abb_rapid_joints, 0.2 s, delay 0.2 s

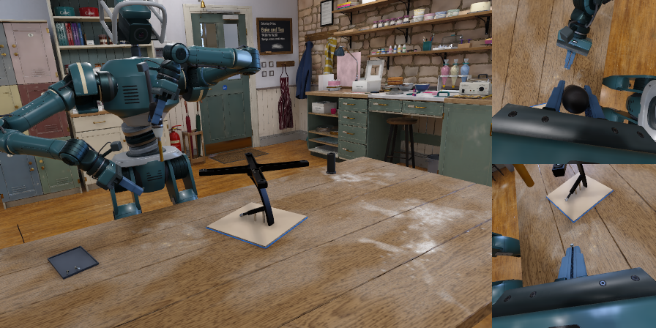R joints 44 61 -64 109 -79 48 -52, 421 -147 173, 11 72 -69, 99 -17 -1, 2. L joints 101 20 -86 100 -73 71 167, 404 -65 380, -3 -43 -90, -100 6 1, 34. Torso joints 462. Base. Camera 1445 -339 515, -84 47 -27, 50 86 -6
T_ROB_R: MoveAbsJ [44.4,60.8,-64.1,108.6,-79.0,48.3,-51.7], vmax, fine, tool0;
T_ROB_R: g_MoveTo 1.7;
T_ROB_L: MoveAbsJ [100.8,19.8,-86.0,99.7,-73.2,70.7,167.0], vmax, fine, tool0;
T_ROB_L: g_MoveTo 34.3;
Set_torso [461.7];
Set_base [0.0,0.0,0.0];

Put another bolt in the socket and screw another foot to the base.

T_ROB_R: MoveAbsJ [44.3,48.2,-59.0,90.5,-55.7,71.3,-85.8], vmax, fine, tool0;
T_ROB_R: g_MoveTo 0.5;
T_ROB_L: MoveAbsJ [101.2,18.0,-86.8,100.3,-74.7,69.2,171.5], vmax, fine, tool0;
T_ROB_L: g_MoveTo 0.0;
Set_base [0.0,0.2,0.0];
